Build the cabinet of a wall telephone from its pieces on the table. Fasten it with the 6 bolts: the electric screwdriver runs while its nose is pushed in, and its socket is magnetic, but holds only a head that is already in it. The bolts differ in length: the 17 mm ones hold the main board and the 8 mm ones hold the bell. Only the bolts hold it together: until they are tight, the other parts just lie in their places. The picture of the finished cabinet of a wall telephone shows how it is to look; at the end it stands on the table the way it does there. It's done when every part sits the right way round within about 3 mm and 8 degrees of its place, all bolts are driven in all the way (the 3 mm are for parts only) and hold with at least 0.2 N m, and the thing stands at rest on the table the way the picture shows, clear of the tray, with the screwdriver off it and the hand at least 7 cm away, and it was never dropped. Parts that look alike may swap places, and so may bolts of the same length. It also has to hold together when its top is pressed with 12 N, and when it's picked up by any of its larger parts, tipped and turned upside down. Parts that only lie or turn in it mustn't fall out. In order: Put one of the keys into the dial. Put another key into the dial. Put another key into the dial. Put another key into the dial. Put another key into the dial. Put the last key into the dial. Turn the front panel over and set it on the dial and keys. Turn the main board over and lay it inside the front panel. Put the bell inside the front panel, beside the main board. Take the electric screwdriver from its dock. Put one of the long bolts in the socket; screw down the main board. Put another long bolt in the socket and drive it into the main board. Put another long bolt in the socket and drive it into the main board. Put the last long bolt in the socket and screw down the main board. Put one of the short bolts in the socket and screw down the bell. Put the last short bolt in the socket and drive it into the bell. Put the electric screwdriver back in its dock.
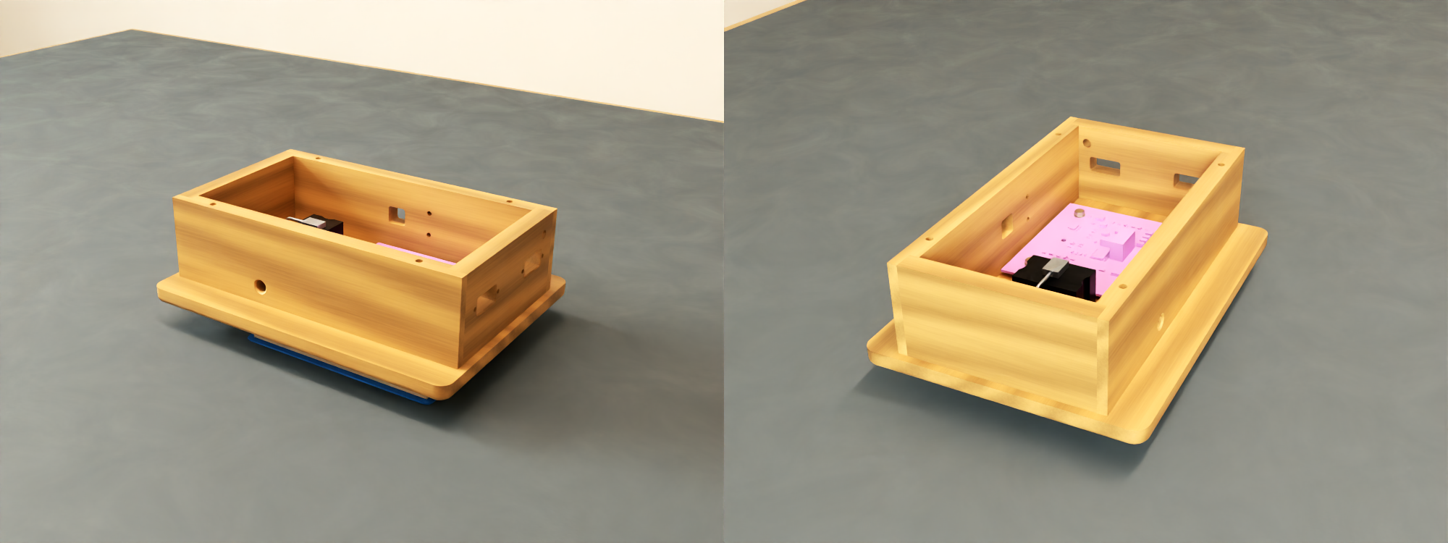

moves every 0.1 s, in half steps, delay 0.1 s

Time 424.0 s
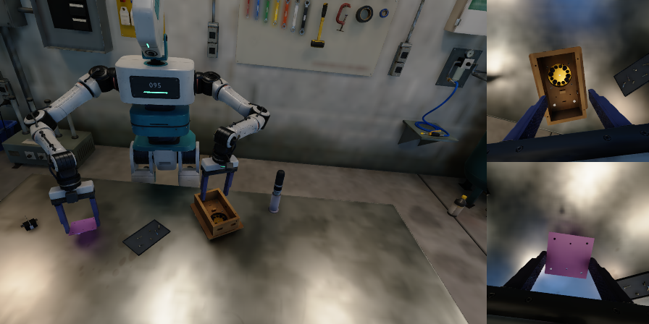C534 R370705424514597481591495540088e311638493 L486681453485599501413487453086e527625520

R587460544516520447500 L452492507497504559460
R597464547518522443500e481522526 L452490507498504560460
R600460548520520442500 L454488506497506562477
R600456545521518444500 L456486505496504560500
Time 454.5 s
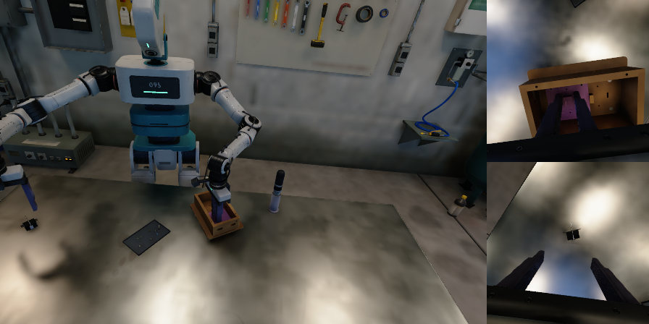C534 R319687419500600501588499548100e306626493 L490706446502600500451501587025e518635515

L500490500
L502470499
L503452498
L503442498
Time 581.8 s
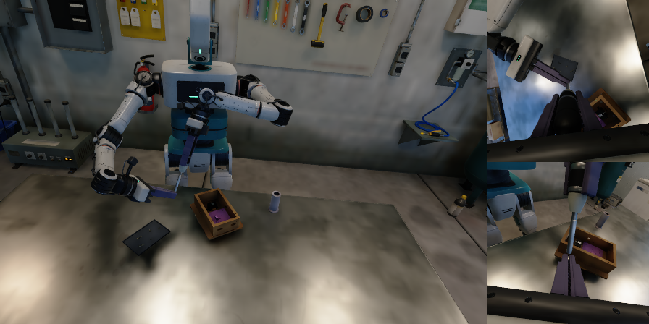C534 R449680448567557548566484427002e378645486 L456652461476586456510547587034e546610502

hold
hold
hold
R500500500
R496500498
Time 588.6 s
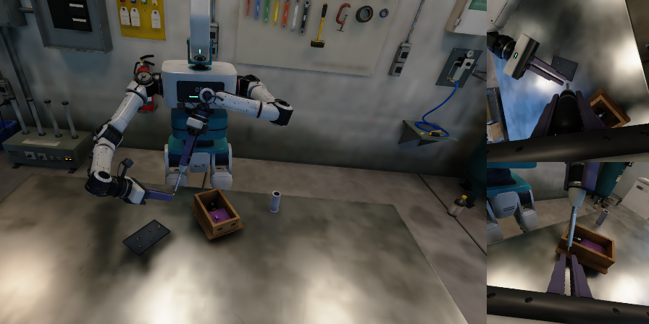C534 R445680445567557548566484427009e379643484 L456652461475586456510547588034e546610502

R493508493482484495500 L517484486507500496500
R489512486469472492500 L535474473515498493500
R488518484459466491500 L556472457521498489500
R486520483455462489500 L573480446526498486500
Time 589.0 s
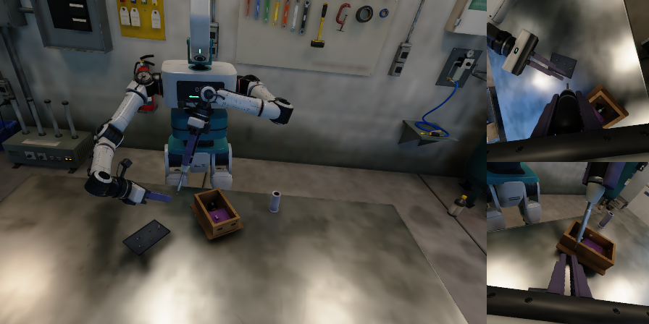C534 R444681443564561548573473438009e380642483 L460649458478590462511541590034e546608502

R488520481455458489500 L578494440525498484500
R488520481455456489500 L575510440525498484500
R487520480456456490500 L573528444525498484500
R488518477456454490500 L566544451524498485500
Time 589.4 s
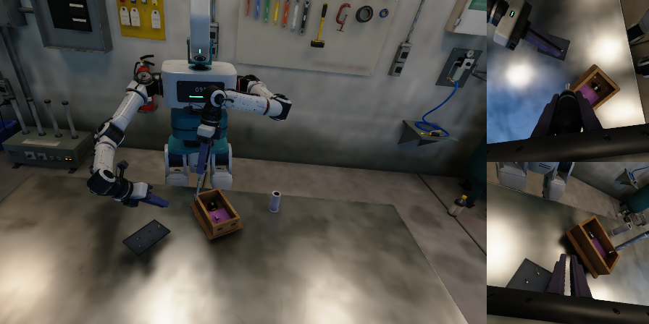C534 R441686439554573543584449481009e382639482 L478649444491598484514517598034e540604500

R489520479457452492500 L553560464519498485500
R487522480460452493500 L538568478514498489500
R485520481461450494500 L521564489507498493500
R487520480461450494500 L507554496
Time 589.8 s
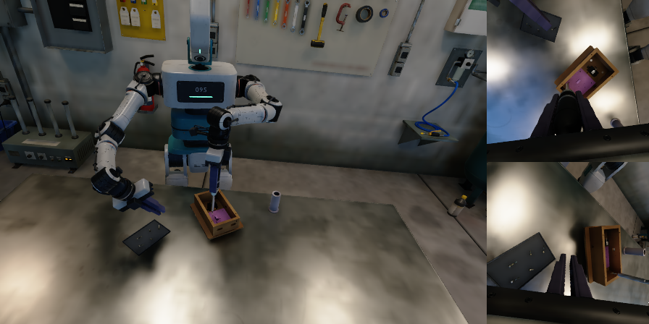C534 R439690434545581537580445523009e383638481 L488661437499600498514502599034e534606498

R487518480463448495500 L501542497
R484520479467446497500 L499530498
R488520477468446499500 L500518500502500499500
R486520478468446499500e500490496 L500506500
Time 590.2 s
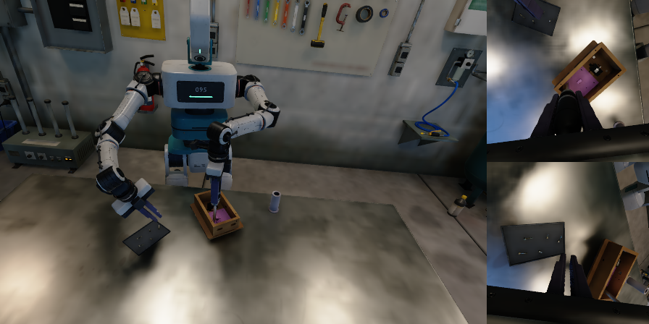C534 R436695430535589530560454566009e384637480 L489671436500600498513501599034e533612498

R486516478469444501500
R483516477472442501500
R484518479474442505500
R483518480475442506500 L500498500
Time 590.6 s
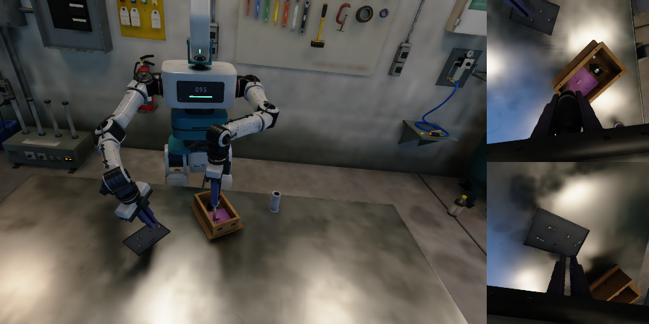C534 R432699425522595521521475595009e385635479 L489672436501600499513501599034e532612498

R485518481477440505500
R485518481480440506500
R484518479481440507500
R484516479480442510500
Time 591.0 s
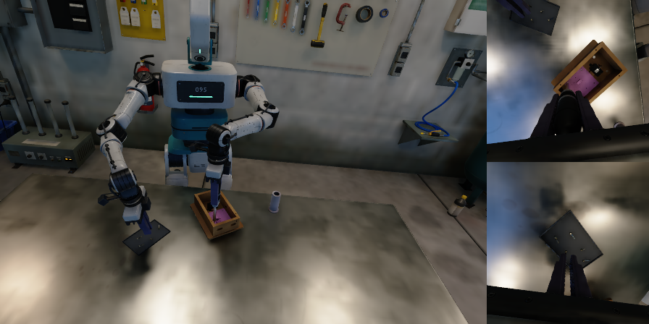C534 R429703421512598513482489598009e386635479 L489672436501600499513501599034e532612498

R487518480482442509500
R488522481485448510500
R491528487490464506500
R496528493495480503500
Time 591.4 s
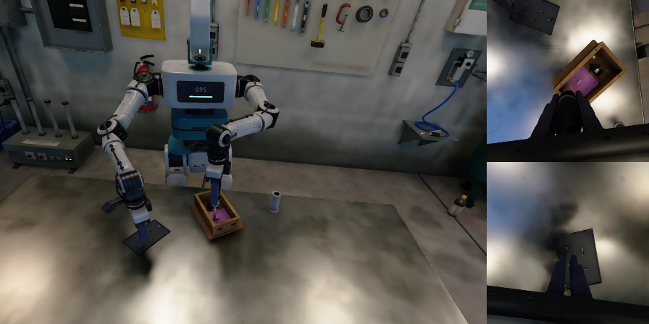C534 R426707417501600503443498582009e386635479 L489672436501600499513501599034e532612498

R499518498
R500506500
hold
hold
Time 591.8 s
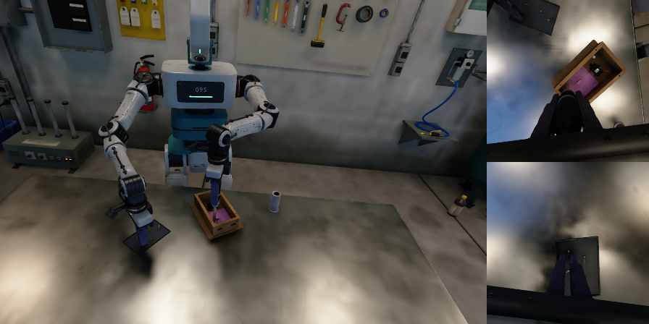C534 R426711416499600501436499577009e387637480 L489672436501600499513501599034e532612498

hold
hold
hold
hold
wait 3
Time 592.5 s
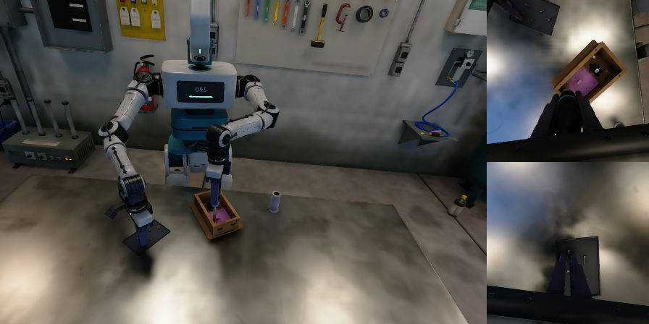C534 R426711416499600501436499577009e387637480 L489672436501600499513501599034e532612498

hold
hold
hold
hold
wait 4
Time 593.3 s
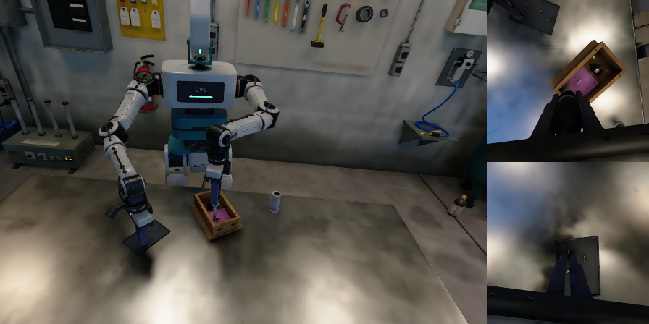C534 R426711416499600501436499577009e387637480 L489672436501600499513501599034e532612498

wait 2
L500504500
L501512502
L501512502
L500508500
L500504500
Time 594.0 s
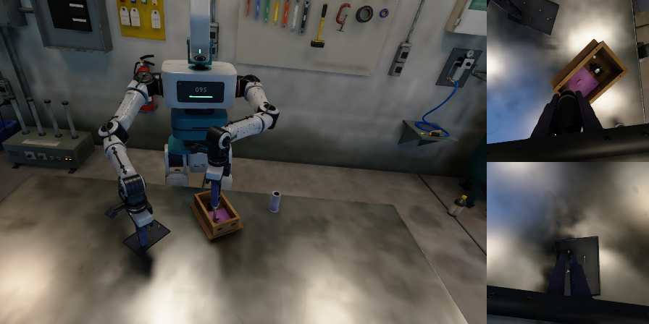C534 R426711416499600501436499577009e387637480 L489674437501600499513501599034e533613498

L500504500e502496499
Re494494499 L502504499
L502504499
L503508501
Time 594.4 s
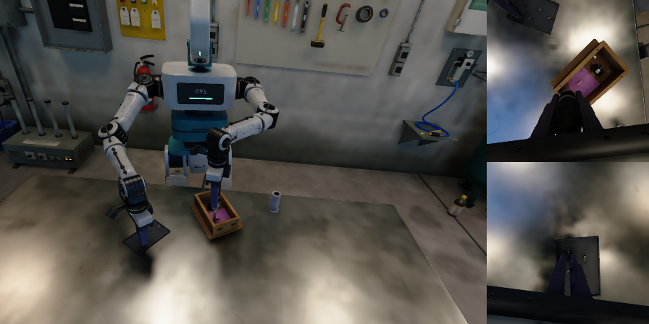C534 R426711416499600500436499577009e386635479 L489675436501600499513501599034e533612498

R499504503500500500500 L501510502
R500500500 L500508500
hold
hold
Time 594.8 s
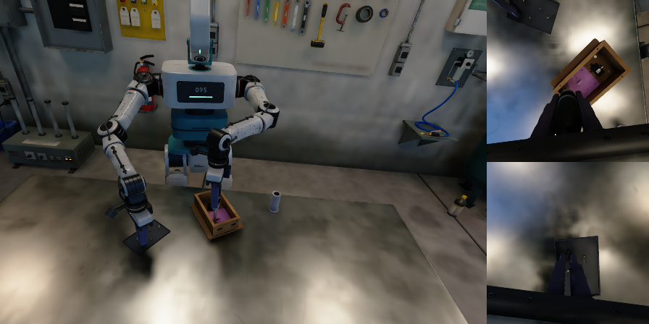C534 R426711416499600500436499577009e386636479 L489676436501600499513501599034e533612498

hold
hold
hold
L501504502
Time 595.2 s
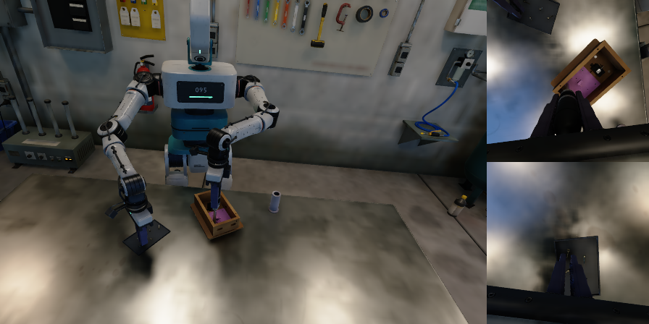C534 R426711416499600500436499577009e386636479 L489676436501600499513501599034e533612498

L502498503
L503496505
hold
L501500502
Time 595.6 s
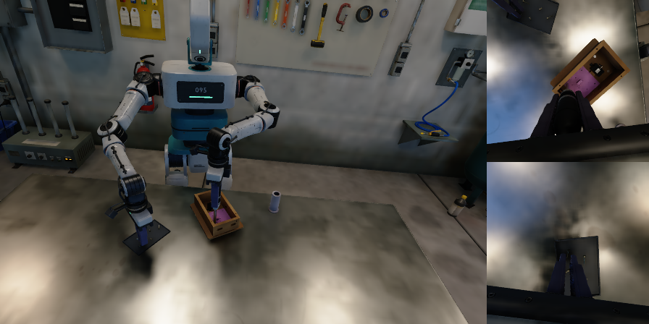C534 R426711416499600500436499577009e386636479 L489675437501600499513501599034e533612498

L498502501
L498506501
L500508500
L500508500
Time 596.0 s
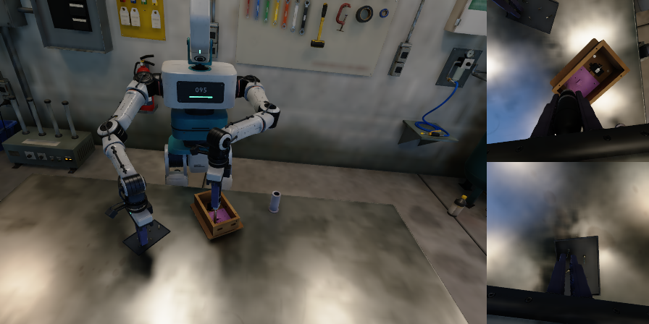C534 R426711416499600500436499577009e386636479 L489676437501600499513501599034e533612498

L500508500
hold
hold
hold
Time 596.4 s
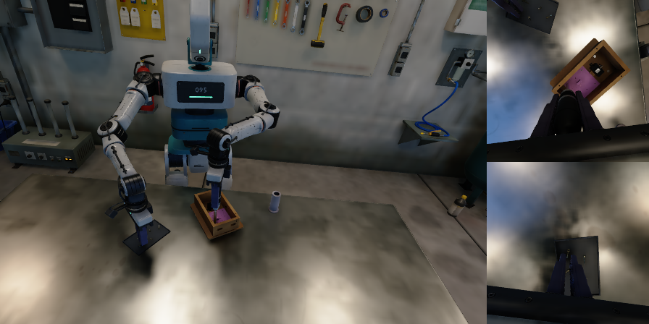C534 R426711416499600500436499577009e386636479 L489676437501600499513501599034e533613498

hold
hold
L500500500
L500494500
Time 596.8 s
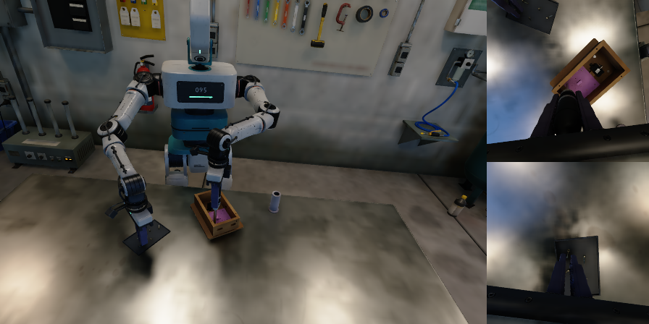C534 R426711416499600500436499577009e386636479 L489676437501600499513501599034e533613498

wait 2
L500500500
L502504499
L502506499
L500510500
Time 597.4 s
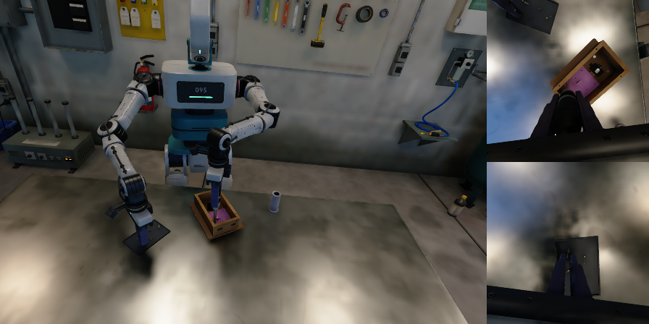C534 R426711416499600500436499577009e386636479 L489675437501600499513501599034e533612498

hold
hold
hold
hold
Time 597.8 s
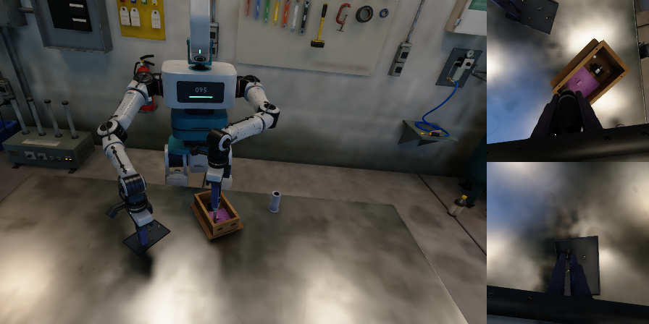C534 R426711416499600500436499577009e386636479 L489676437501600499513501599034e533613498

hold
hold
L503502501
L504496502
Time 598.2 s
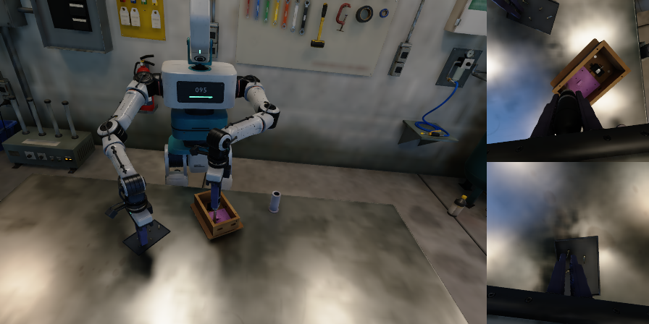C534 R426711416499600500436499577009e386636479 L489676437500600499513501599034e533613498

L501490502
L500486500
L497482499
hold
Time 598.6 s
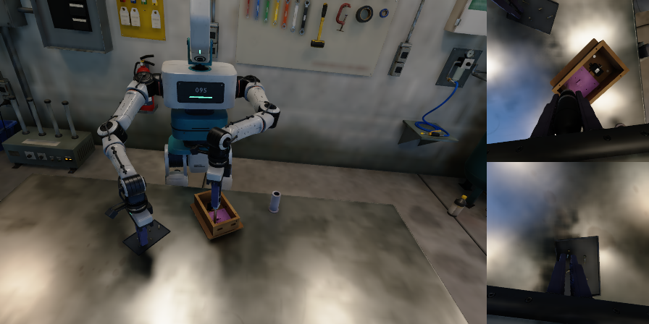C534 R426711416499600500436499577009e386636479 L489674437501600499513501599034e533612498

hold
hold
hold
hold
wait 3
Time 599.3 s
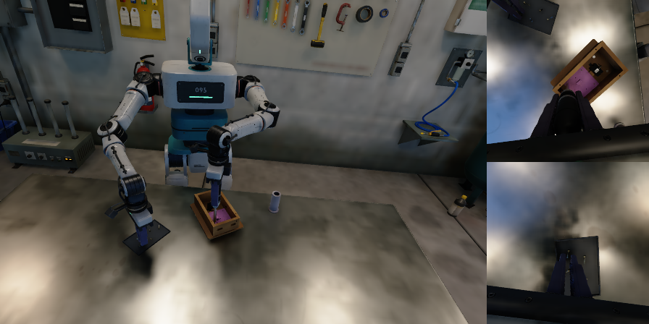C534 R426711416499600500436499577009e386636479 L489673437501600499513501599034e533611498

R500500500
hold
hold
hold
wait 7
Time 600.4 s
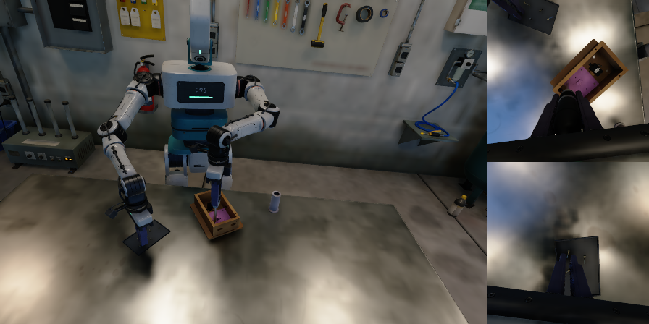C534 R426711416499600500436499577009e386636479 L489673437501600499513501599034e533611498

L500500500
L500504500
L502506499
L500506500
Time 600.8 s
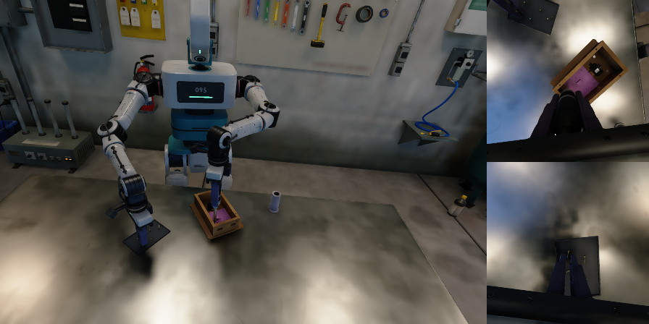C534 R426711416499600500436499577009e386636479 L489674437501600499513501599034e533612498

L500504500
L498504501
L500504500
L500506500
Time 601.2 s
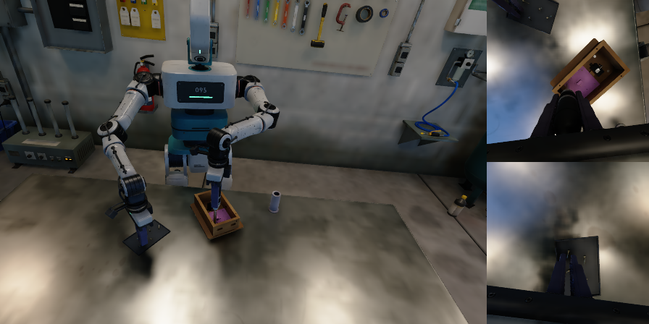C534 R426711416499600500436499577009e386636479 L489676437501600499513501599034e533613498

L500504500
hold
hold
hold
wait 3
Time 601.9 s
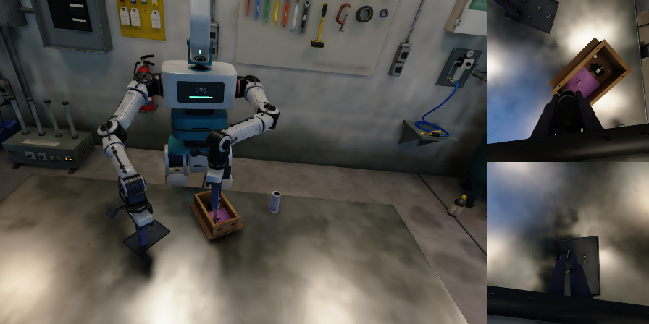C534 R426711416499600500436499577009e386636479 L489677437501600499513501599034e533613498

L500500500
L502504499
L501504497
L502502496
L500500500
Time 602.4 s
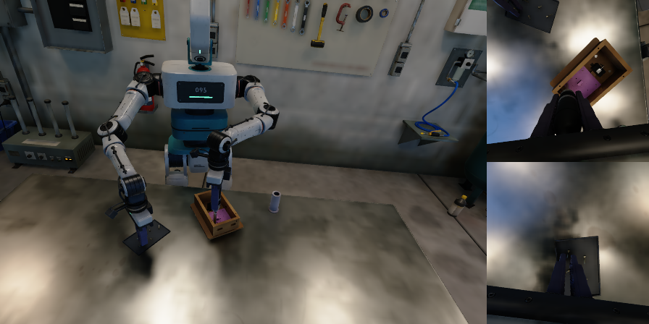C534 R426711416499600500436499577009e386636479 L489678436501600500513500599034e532614498

L498500508
L497500507
L496502498
L498502494
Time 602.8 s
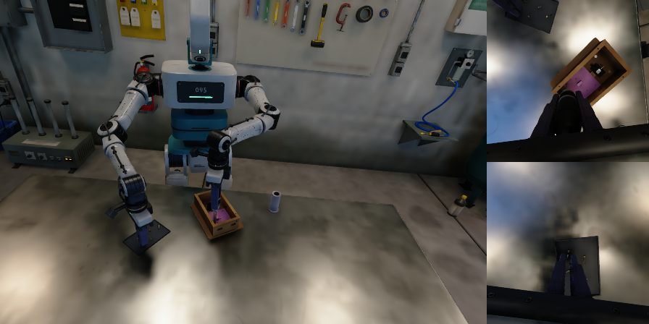C534 R426711416499600500436499577009e386636479 L489678437501600499513501599034e533614498

L504502500
L504502502
L495504503
hold
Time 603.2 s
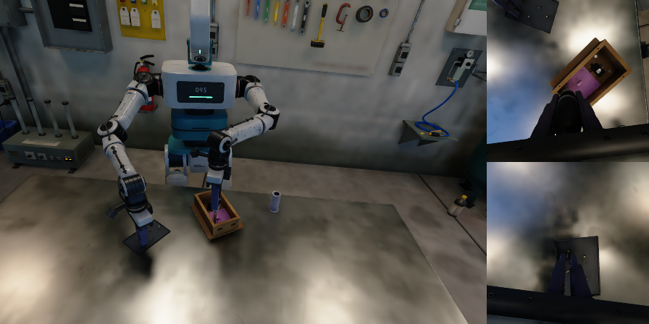C534 R426711416499600500436499577009e386636479 L489678437500600499513501599034e533614498

L498502501
L503502501
hold
hold
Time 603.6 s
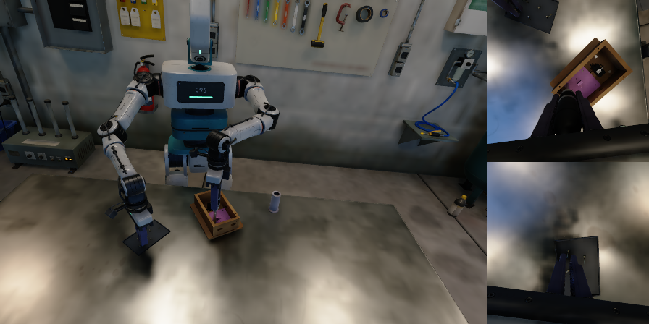C534 R426711416499600500436499577009e386636479 L489678437501600499513501599034e533614498

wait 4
L500504500
hold
hold
hold
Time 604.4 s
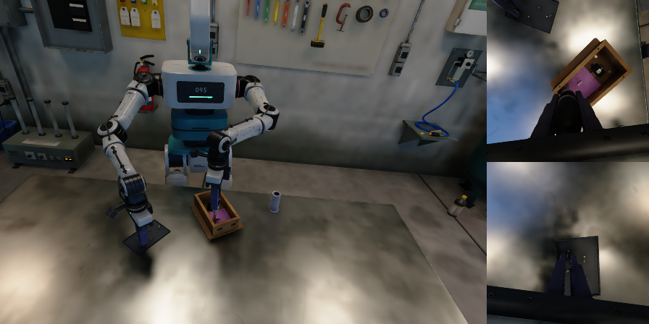C534 R426711416499600500436499577009e386636479 L489678437501600499513501599034e533614498

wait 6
Le496528500
hold
hold
hold
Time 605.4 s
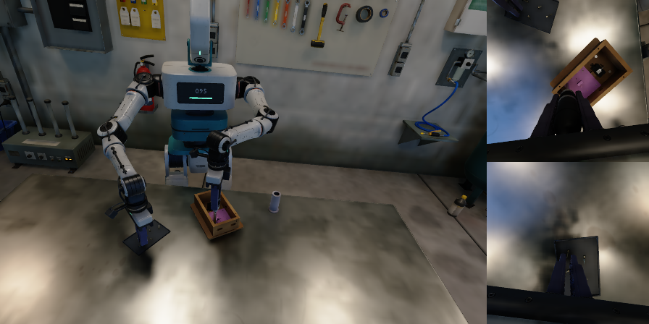C534 R426711416499600500436499577009e386636479 L489678437501600499513501599034e532617498

hold
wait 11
L500500500
L501494502
L503490501
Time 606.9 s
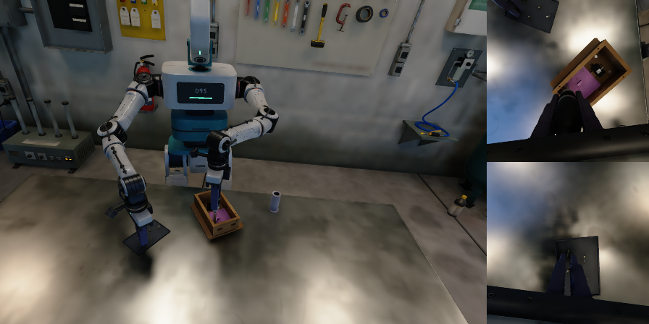C534 R426711416499600500436499577009e386636479 L489678437501600499513501599034e532617498

L507490500
L506492501
L494498506
L490500504
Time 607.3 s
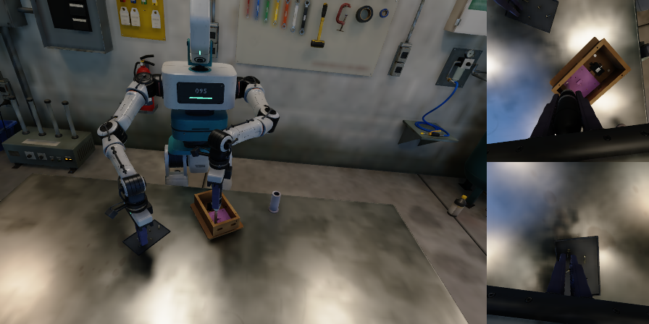C534 R426711416499600500436499577009e386636479 L490677437501600499513501599034e533617498

L497500495
L505500492
L504500502
L500500507
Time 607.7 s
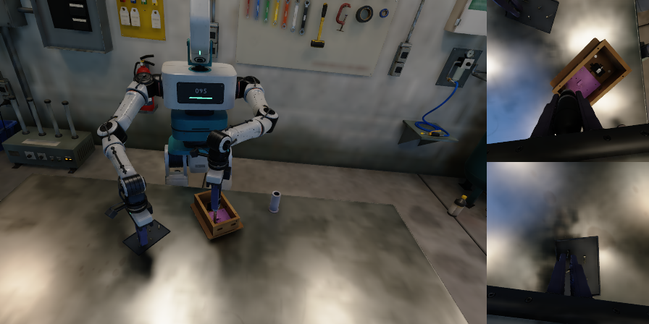C534 R426711416499600500436499577009e386636479 L489677436500600500513500599034e532617498

L494500502
L493500497
L503498498
L506496501
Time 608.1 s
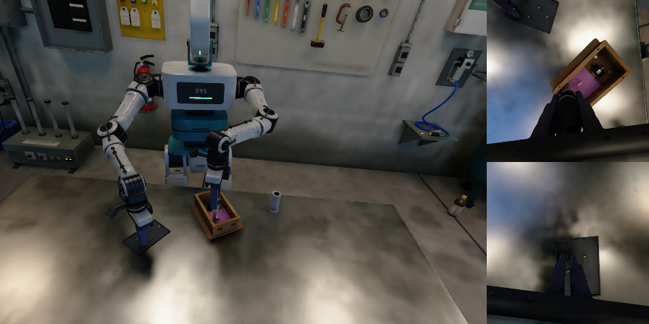C534 R426711416499600500436499577009e386636479 L489678436501600499513500599034e532617498

L497496507
L492498505
L497498499
L501498497
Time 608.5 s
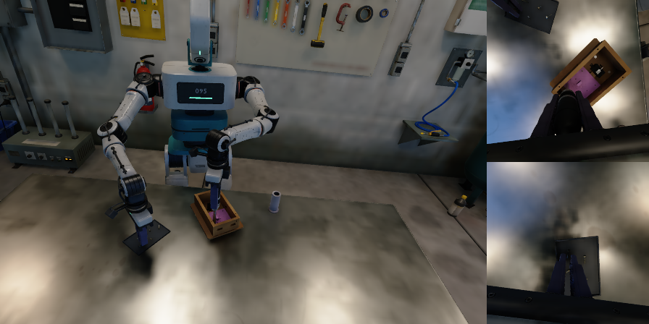C534 R426711416499600500436499577009e386636479 L489677437502600499513501599034e532617498

hold
L500498500
hold
hold
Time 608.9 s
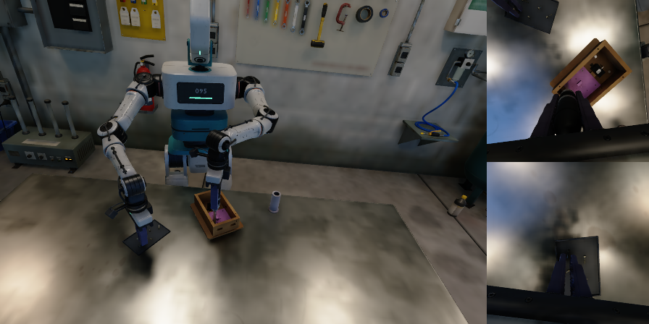C534 R426711416499600500436499577009e386636479 L489677437501600499513501599034e532617498

hold
hold
L500502500
L500506500
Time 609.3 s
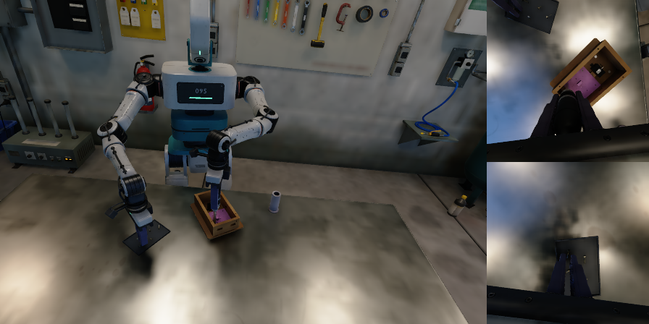C534 R426711416499600500436499577009e386636479 L489677437501600499513501599034e532617498

L498508501
L498510501
hold
L500508500
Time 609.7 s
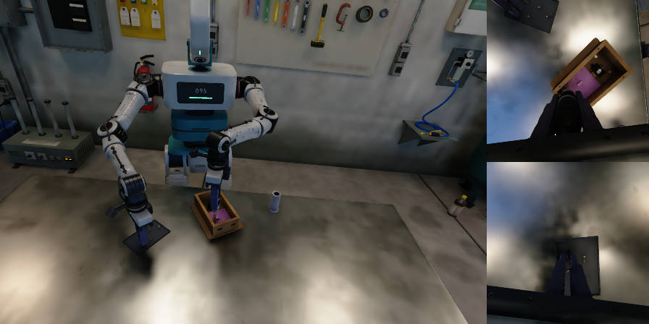C534 R426711416499600500436499577009e386636479 L489678437501600499513501599034e532618498

hold
hold
hold
hold
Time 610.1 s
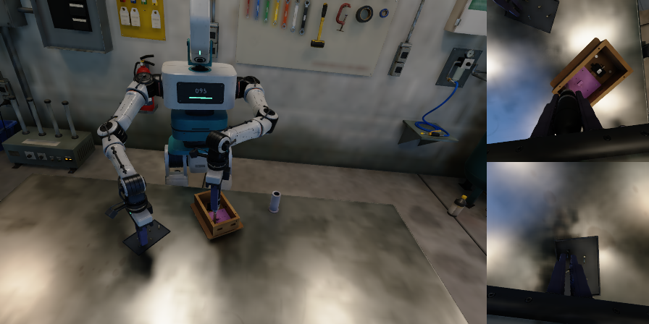C534 R426711416499600500436499577009e386637479 L489678436501600499513501599034e532618498

Le497524502
L499508503
L499510503
hold
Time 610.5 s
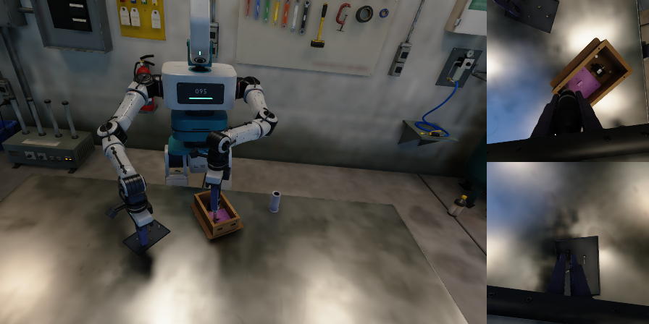C534 R426711416499600500436499577009e386637479 L489678436501600498513501599034e532620498

hold
L498510501
hold
L499510503
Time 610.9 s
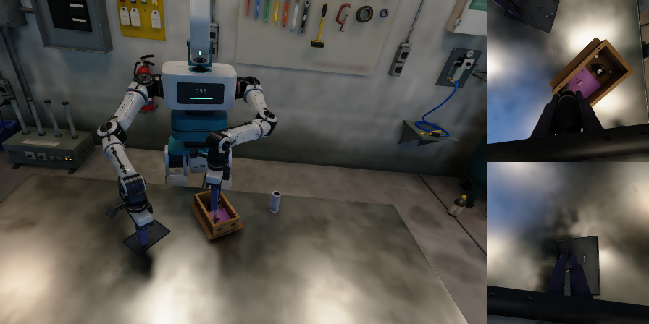C534 R426711416499600500436499577009e386637479 L489678436501600499513501599034e531620498

hold
hold
hold
L499512503
